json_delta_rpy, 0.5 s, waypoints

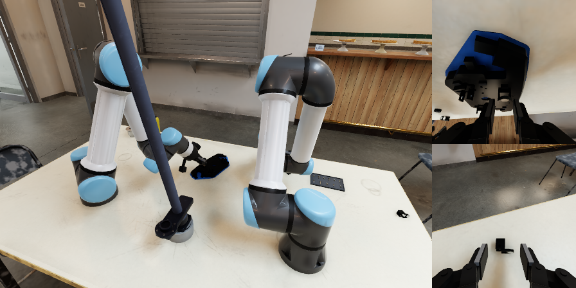R 593 -297 63, 73 -24 -64, -32 -95 -1, 46. L 376 73 57, 62 -20 -76, 32 95 0, 26. Camera -506 -309 682, 83 28 -48, 33 -94 1

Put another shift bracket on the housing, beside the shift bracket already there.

{"right": {"position": {"x": 0.0, "y": 0.1, "z": 0.1}}, "left": {"position": {"x": -7.3, "y": 1.7, "z": 30.5}, "rotation": {"roll": 0.0, "pitch": 0.1, "yaw": 0.0}}}
